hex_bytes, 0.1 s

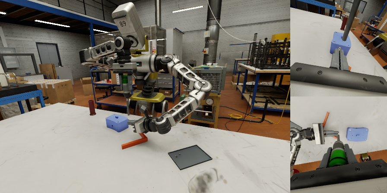R -102 143 670, -1 100 -1, -91 0 42, 35. L -95 333 659, -76 22 61, 63 -1 78, 2. Base. Camera 406, -1 28 96, 100 5 0

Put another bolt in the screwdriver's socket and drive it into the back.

800800800800800800C6F8018058037FE810803FFF800800800
